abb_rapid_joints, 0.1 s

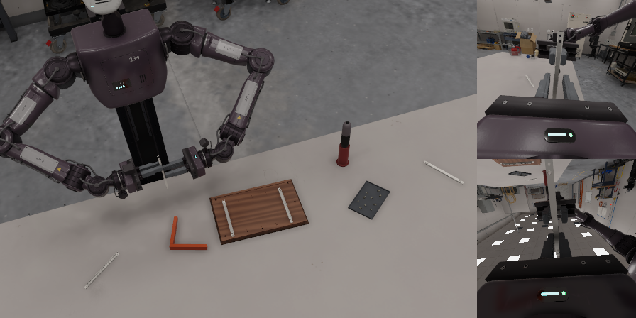R joints 50 58 -74 106 -11 42 55, 452 -11 997, 0 100 0, -100 0 -1, 9. L joints 62 57 -96 102 5 45 60, 451 15 960, 0 -100 0, -100 0 0, 24. Torso joints 704. Base. Camera 1666 -96 2324, -64 19 -75, 37 93 -7
T_ROB_R: MoveAbsJ [49.9,57.8,-74.5,106.2,-11.0,42.2,55.3], vmax, fine, tool0;
T_ROB_R: g_MoveTo 9.3;
T_ROB_L: MoveAbsJ [62.0,56.8,-96.3,102.1,4.6,44.7,59.5], vmax, fine, tool0;
T_ROB_L: g_MoveTo 24.3;
Set_torso [703.9];
Set_base [0.0,0.0,0.0];

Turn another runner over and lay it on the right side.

T_ROB_R: g_MoveTo 0.0;
T_ROB_L: MoveAbsJ [61.9,56.2,-96.1,102.1,4.4,44.1,59.6], vmax, fine, tool0;
Set_base [0.0,0.1,0.0];
